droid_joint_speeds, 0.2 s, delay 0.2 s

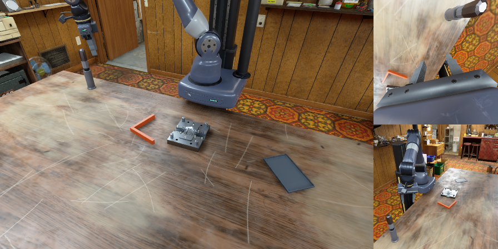R joints 64 41 65 -7 79 -14, 257 -473 1000, -14 2 -99, -75 -65 9, 54. Torso joints 490. Base. Camera 984 309 1318, -73 -32 -60, -41 91 2

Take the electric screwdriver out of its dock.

[0.31, 0.47, -0.91, 0.19, 0.35, -0.16, 0.51, 0.000, 0.000, 0.000, 0.00]
